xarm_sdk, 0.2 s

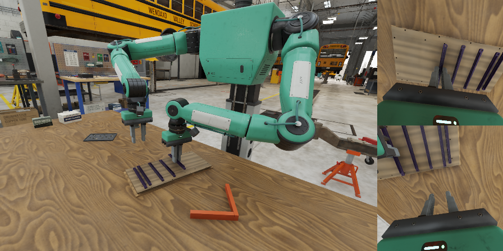R 512 -178 864, 0 0 -100, 96 -28 0, 30. L 442 -26 802, 1 0 -100, 96 -28 1, 8. Base. Camera 883 384 1155, -74 -59 -33, -64 77 4
right.set_servo_cartesian([512.0, -177.6, 863.7, 179.8, 0.0, 73.5])
right.set_gripper_position(229)
left.set_servo_cartesian([442.0, -25.7, 802.3, 179.4, 0.0, 73.6])
left.set_gripper_position(65)
base.move(0.0, 0.0, 0.0)

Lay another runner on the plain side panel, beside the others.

right.set_servo_cartesian([512.1, -177.5, 863.7, 179.8, 0.2, 73.5])
left.set_servo_cartesian([441.0, -23.3, 794.7, 179.7, 0.1, 73.6])
